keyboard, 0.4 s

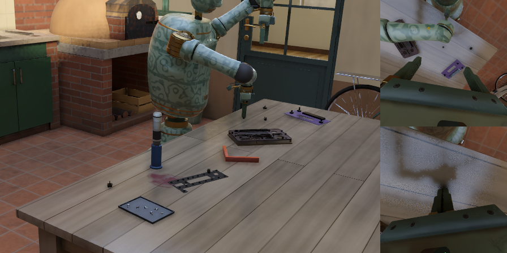R 307 670 2338, 0 100 0, 7 0 100, 2. L 373 284 2332, 0 100 0, 31 0 95, 105. Base. Camera 692, 1 30 95, 100 -5 0

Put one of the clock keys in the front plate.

R> d1 r29 s4 q1 z2 L> d9 f36 w23 q9 x58
